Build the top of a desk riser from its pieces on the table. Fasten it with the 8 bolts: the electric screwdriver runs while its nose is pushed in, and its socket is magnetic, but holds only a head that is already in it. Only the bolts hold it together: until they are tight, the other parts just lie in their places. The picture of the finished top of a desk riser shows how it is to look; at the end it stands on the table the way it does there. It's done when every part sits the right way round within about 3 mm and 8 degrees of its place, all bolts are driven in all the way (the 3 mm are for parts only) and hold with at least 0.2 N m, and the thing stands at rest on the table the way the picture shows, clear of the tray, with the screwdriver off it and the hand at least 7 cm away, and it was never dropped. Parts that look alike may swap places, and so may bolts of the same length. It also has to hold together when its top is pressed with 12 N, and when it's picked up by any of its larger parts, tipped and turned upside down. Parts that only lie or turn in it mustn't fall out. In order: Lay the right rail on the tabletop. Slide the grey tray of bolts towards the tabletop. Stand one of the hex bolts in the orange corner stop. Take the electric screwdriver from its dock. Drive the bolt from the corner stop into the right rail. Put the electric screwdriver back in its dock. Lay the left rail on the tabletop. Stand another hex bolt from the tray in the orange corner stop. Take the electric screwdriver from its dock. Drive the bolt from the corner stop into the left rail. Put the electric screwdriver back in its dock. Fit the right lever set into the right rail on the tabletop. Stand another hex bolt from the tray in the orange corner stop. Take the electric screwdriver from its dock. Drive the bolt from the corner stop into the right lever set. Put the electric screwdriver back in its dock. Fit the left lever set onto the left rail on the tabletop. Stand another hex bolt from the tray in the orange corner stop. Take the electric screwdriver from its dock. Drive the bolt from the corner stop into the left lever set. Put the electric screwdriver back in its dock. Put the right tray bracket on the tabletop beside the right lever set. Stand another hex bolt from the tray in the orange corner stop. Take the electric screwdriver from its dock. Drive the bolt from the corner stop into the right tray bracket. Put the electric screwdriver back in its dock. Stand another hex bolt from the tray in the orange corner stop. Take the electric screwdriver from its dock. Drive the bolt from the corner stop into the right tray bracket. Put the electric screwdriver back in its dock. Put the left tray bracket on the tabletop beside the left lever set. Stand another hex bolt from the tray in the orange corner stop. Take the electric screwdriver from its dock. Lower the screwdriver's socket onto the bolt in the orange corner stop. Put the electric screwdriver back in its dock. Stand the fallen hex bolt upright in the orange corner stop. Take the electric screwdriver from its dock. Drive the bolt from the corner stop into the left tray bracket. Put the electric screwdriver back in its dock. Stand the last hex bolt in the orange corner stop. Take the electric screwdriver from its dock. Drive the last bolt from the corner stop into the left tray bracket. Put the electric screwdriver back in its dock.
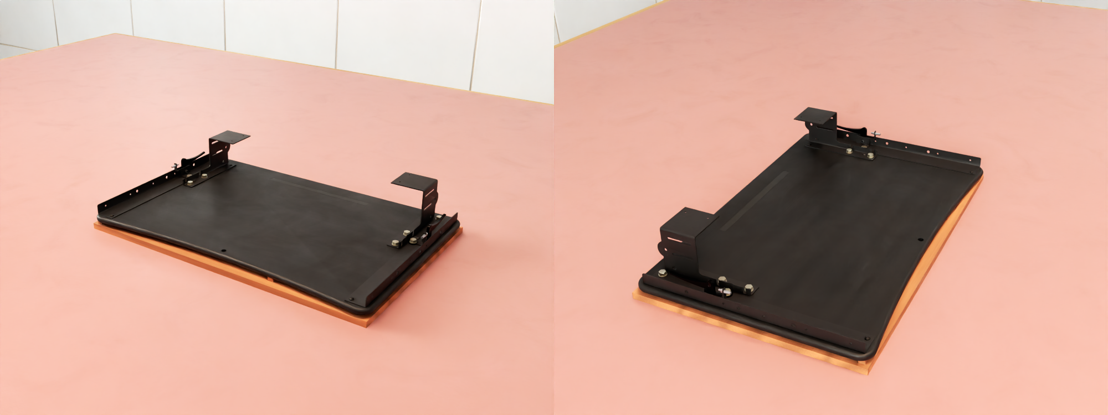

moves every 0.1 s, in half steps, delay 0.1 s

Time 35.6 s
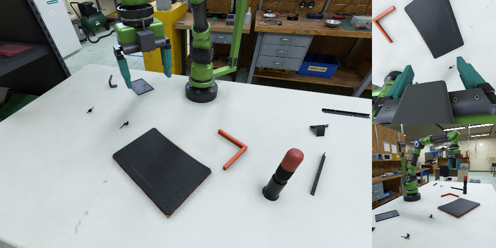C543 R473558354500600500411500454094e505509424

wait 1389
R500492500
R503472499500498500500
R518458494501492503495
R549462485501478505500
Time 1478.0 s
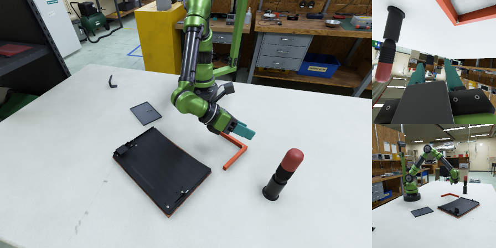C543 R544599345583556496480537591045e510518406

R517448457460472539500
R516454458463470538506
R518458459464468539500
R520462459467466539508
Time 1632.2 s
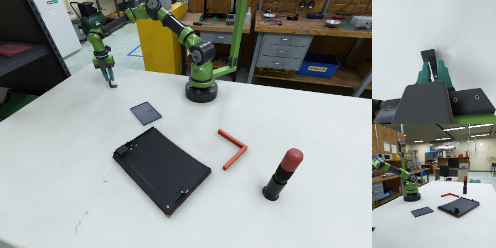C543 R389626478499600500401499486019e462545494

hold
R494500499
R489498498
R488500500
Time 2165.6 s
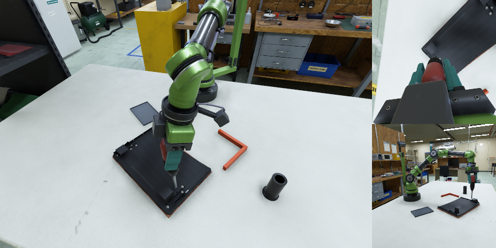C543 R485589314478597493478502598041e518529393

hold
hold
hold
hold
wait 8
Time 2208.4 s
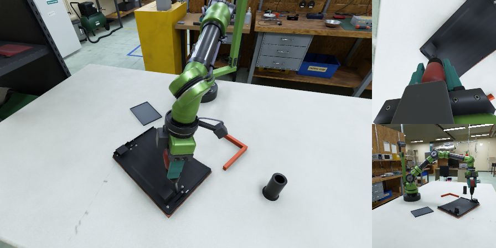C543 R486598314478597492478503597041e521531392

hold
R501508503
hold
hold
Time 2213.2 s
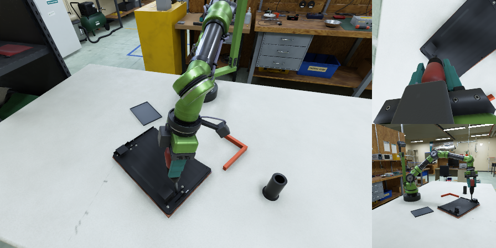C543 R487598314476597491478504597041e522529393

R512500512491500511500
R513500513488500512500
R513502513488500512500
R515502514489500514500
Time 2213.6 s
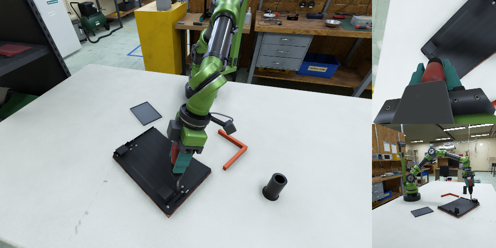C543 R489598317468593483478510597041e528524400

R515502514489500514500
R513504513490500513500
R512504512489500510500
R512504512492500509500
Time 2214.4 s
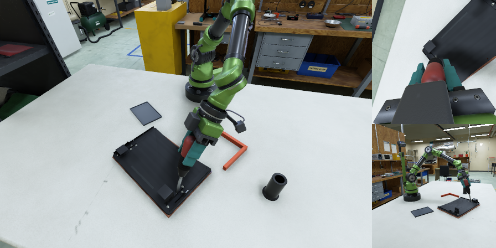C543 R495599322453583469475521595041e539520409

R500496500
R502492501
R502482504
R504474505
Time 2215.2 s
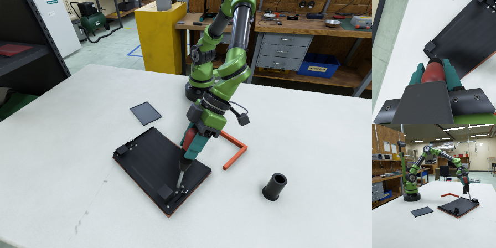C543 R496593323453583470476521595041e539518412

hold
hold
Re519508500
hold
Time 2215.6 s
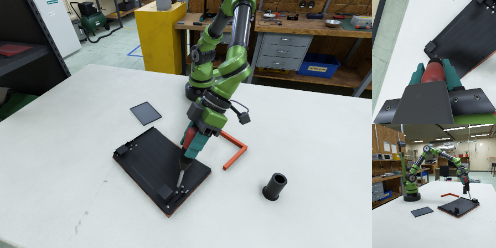C543 R496593323453583470476521595041e539518412

R502498501
hold
hold
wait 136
R498490496502496501500
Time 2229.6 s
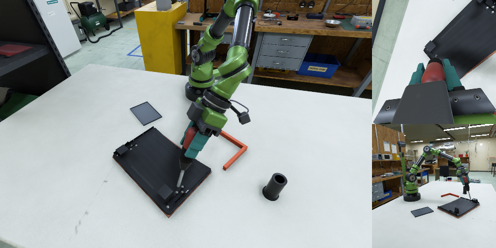C543 R496593323453583470476521595041e541519412

R494474487507490500500
R488460474514478497500
R477452460522464495500
R469454451526454492500
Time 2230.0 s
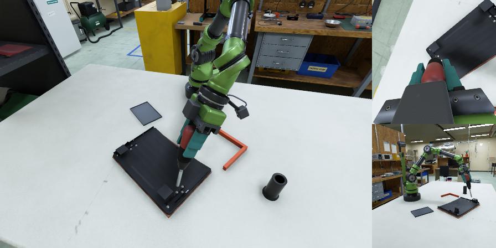C543 R494587319458586471464513592041e537518410

R465466446527450491500
R463480445525448490500
R465490446521446489500
R469504451515450490500
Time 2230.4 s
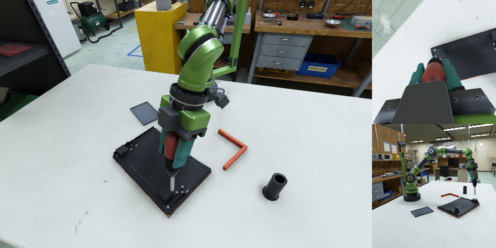C543 R486581308475594477433500574041e523524398

R476524462511460493500
R483536473508472495500
R492532486
R500522496
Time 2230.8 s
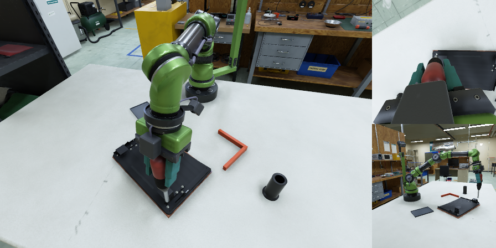C543 R482587300487597480416499554041e511537387

hold
hold
hold
R500498500
hold
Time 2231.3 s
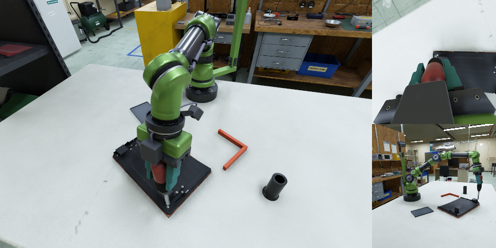C543 R482589300486597480416499554041e511538387

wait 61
R499502502
R497516505498498499500
R496526507
R496526507
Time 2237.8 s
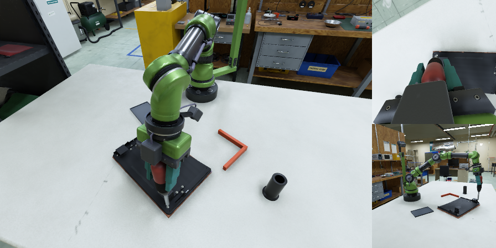C543 R481591301487597479415500553041e511537388

R497520505
R499510502
hold
hold
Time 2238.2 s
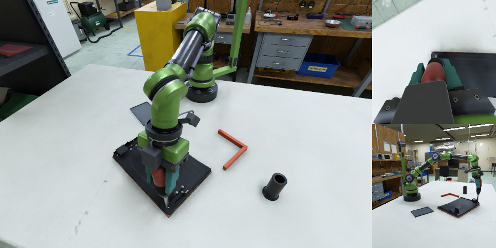C543 R481596302487597479415500553041e511536388

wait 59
R500500500
R500504500
R502506501
R502506501
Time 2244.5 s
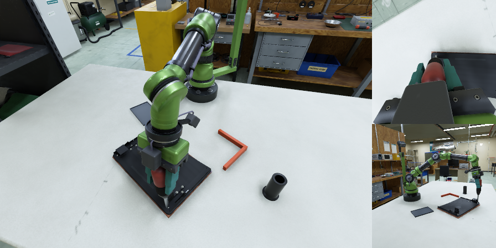C543 R481596301487597479415500553041e511536388

R500502500
hold
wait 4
R500502500
R499504502
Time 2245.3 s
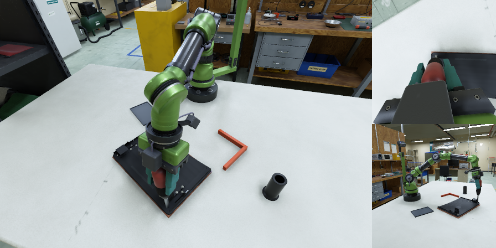C543 R481597302487597479415500553041e511536388

R499506502
R501508503
hold
R500508500
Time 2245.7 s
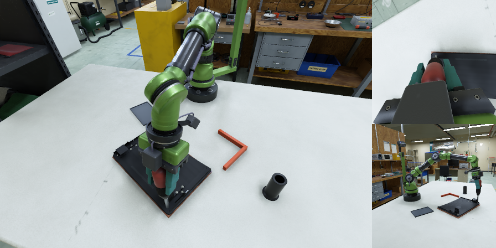C543 R481598302487597478415501553041e511535388

R499510502
hold
R501508503
hold
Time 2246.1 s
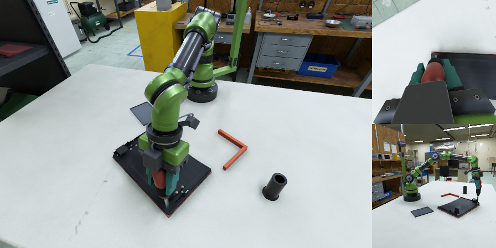C543 R481598302487597478415500552041e511535389

hold
hold
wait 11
R500504500
R500502500
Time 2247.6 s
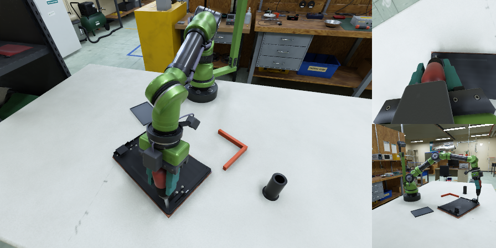C543 R481598302487597478415501553041e512535389

R500500500
R500498500
hold
hold
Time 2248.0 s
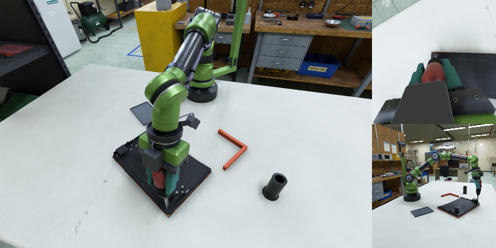C543 R481598302487597479415500553041e511536388

hold
hold
hold
hold
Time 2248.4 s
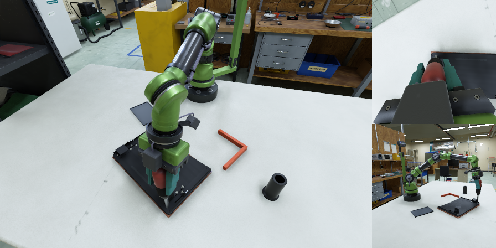C543 R481598302487597479415500553041e511536388

R502500501499500502500
R506500501500500504500
R511500502499500509500
R515500502497500512500
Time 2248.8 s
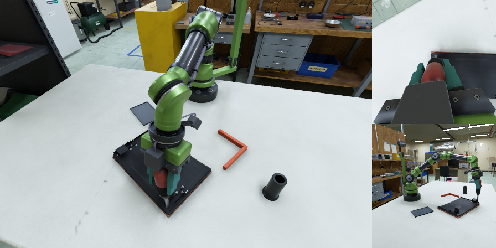C543 R482598302484596478415498553041e512535389

R517500503496500514500
R518500504497500517500
R518502504497500517500
R518502504497500517500
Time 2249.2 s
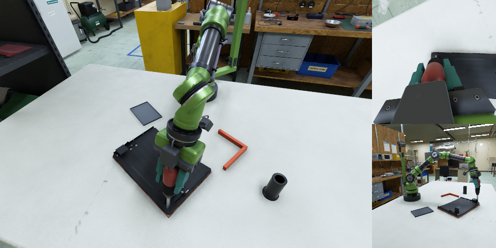C543 R486598303473593476416489553041e519532391

R518504504497500517500
R518504504497500517500
R516504505497500517500
R516504505496500514500
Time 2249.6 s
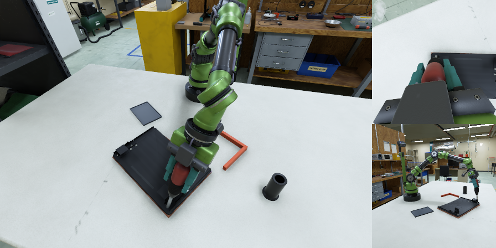C543 R490599304461588473418480554041e527530393

R512504503497500512500
R511504502498500511500
R506502501499500506500
hold
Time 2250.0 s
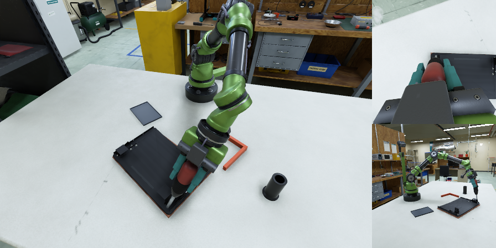C543 R493599304454584471420474554041e533531395

hold
R500496500
R502488501
R506476501
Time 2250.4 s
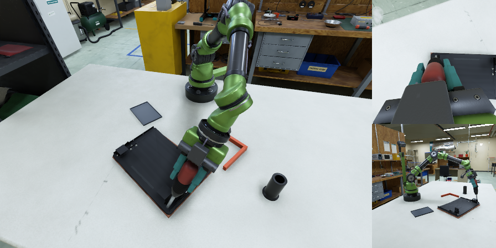C543 R493599304454584471420474554041e534530395

R506468501501500503500
R511470502
R509478501
hold
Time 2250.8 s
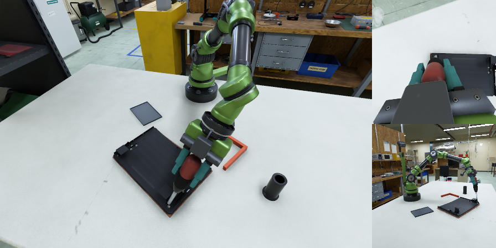C543 R495594305453584471420474554041e534529396

hold
R500498500
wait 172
R500494500
R500478500
R497458505500502500500
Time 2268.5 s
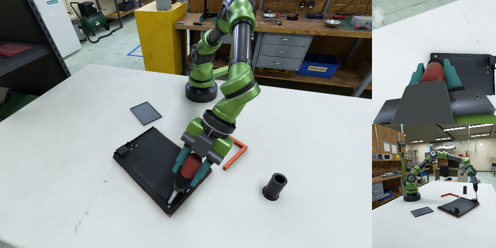C543 R495593305453584471420474554041e534529397

R482448526509504496500
R465450549520508494500
R454458568527512491500
R447466580531514488500
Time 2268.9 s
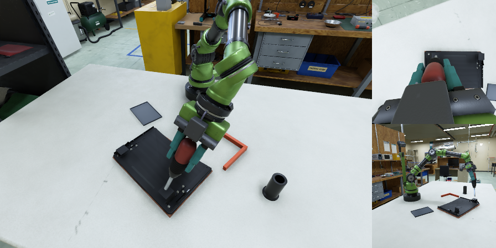C543 R491583310455587479421472555041e531526399

R442472584532514486500
R445476583532514486500
R444476581528514484500
R442476580525514482500
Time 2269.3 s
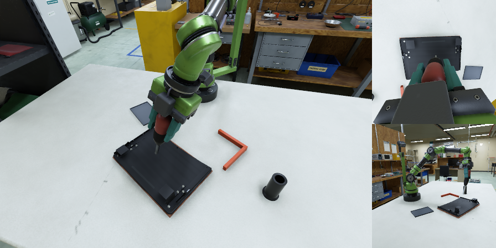C543 R479577328463593504424467556041e523523400

R439480578517514480500
R435488573508514479500
R427500559498514480500
R418510542486514484500
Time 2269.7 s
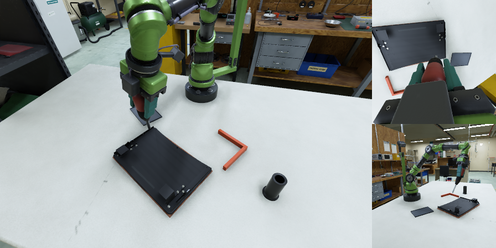C543 R465573345478596519425471559041e514520403

R413518524475512492500
R409524510468508499500
R409526499465508504500
R416528491465508507500
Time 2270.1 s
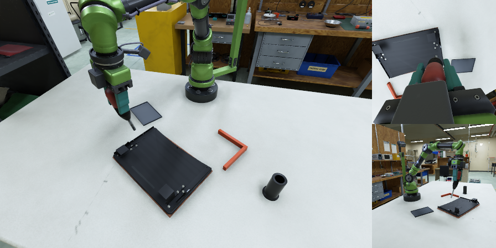C543 R446577351487599504429488569041e505518407

R438534490474504508500
R460540492482502506500
R480538495491502504500
R494530499
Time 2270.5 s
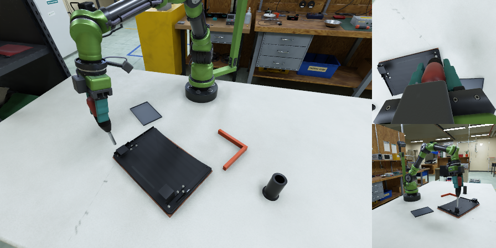C543 R432585349483597484432500573041e500517409

R501516498
hold
hold
hold
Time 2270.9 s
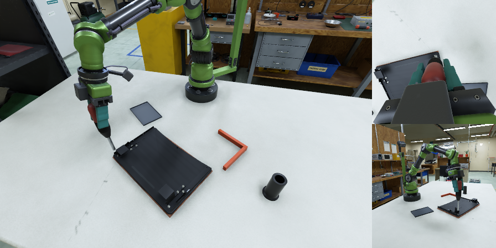C543 R431589349482597483432500574041e500518408

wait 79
R502504501498500499500
R504516500
R505526499
R507526497
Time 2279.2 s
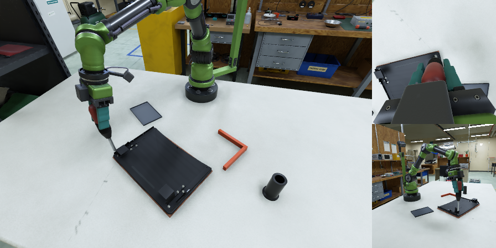C543 R431591349482597482432501574041e500518408

R505518499
R503508499
hold
hold
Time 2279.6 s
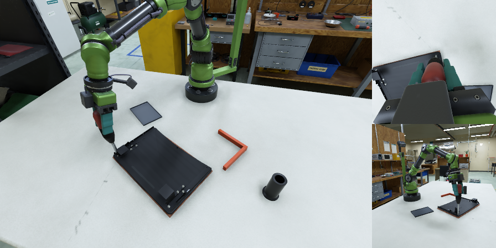C543 R432596349482597482432501574041e500519407

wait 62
R500500500
R500504500
R500506500
R500506500
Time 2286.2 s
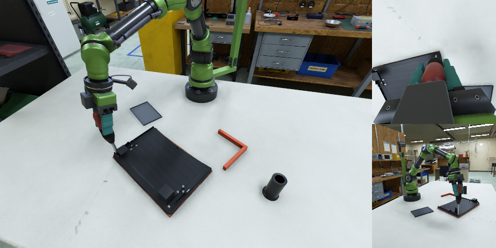C543 R432596349482597482432501574041e500519407

hold
hold
R502500501
hold
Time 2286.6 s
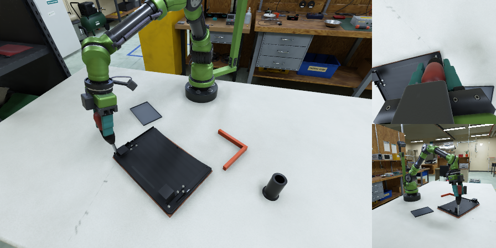C543 R432597349482597483432501574041e500519407

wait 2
R500502500
R502506501
R502508501
R502510501
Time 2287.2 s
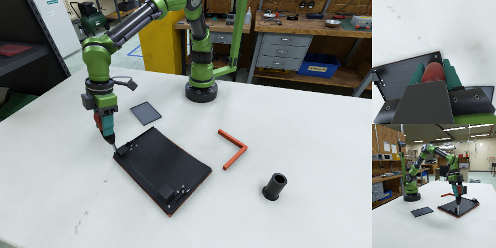C543 R432597349482597482432501574041e500519407

hold
R502508501
hold
hold
